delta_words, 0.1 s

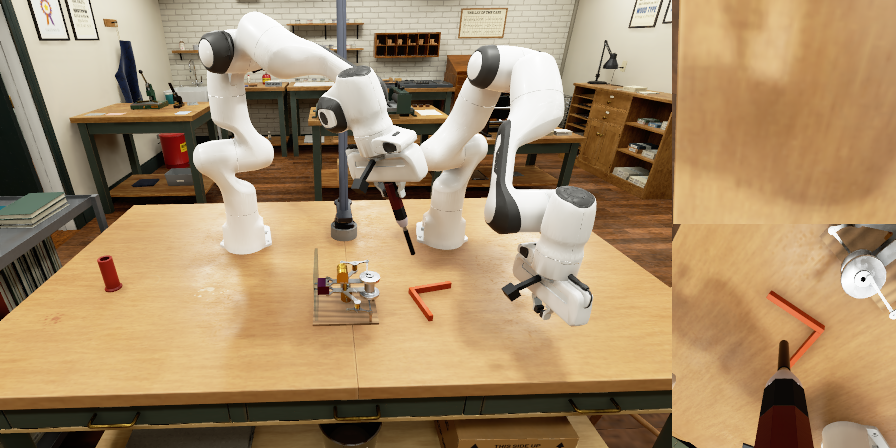R 129 325 847, 33 94 2, -69 23 69, 28. L 459 559 699, 0 100 1, -21 -1 98, 9. Camera 674, -1 43 90, 100 1 0

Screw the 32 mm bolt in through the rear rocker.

R up 1 close 28 L right 53 down 3 away 8 ccw 1 open 1
